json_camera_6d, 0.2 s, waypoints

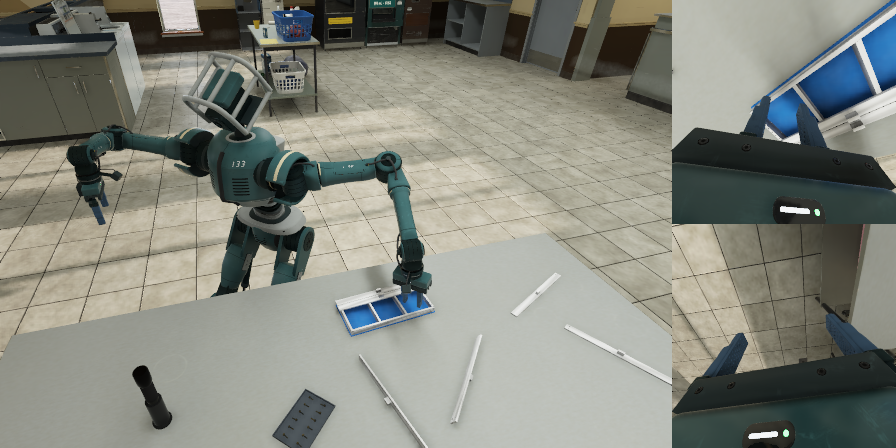R -796 -42 1356, -1 82 57, 36 53 -77, 110. L 245 246 1274, 12 81 57, -84 -23 49, 38. Base. Camera 999, 0 -82 -57
{"right": {"position": [-0.796, -0.042, 1.356], "rotation": [0.935, -0.198, 0.296, 0.356, 0.531, -0.769], "gripper": 0.110}, "left": {"position": [0.245, 0.246, 1.274], "rotation": [-0.530, 0.541, -0.654, -0.840, -0.225, 0.494], "gripper": 0.038}, "base": [0.000, 0.000, 0.000]}

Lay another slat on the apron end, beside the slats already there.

{"right": {"position": [-0.796, -0.041, 1.356], "rotation": [0.935, -0.198, 0.296, 0.356, 0.531, -0.769], "gripper": 0.110}, "left": {"position": [0.277, 0.261, 1.257], "rotation": [-0.765, 0.475, -0.435, -0.620, -0.358, 0.698], "gripper": 0.038}, "base": [0.000, 0.000, 0.000]}
